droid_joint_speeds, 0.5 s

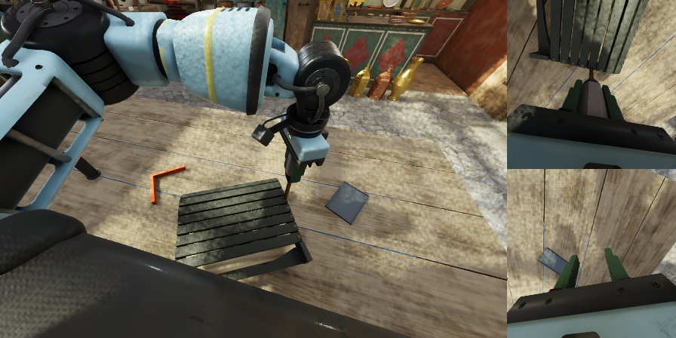R joints 97 74 -49 108 -88 112 -86, 432 -441 257, -1 0 -100, -89 -46 1, 46. L joints 135 13 -98 96 -74 84 19, 456 -3 235, 0 0 -100, 89 46 0, 34. Torso joints 399. Base. Head 15 50. Camera 191 20 539, 62 17 -77, 26 -97 0

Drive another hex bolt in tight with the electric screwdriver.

[0.00, 0.00, 0.00, 0.00, 0.00, 0.00, 0.00, 0.58, -0.01, -0.01, 0.00, 0.00, -0.01, -0.01, 0.01, 1.00, 0.000, 0.000, 0.000, 0.000, 0.00, 0.00]
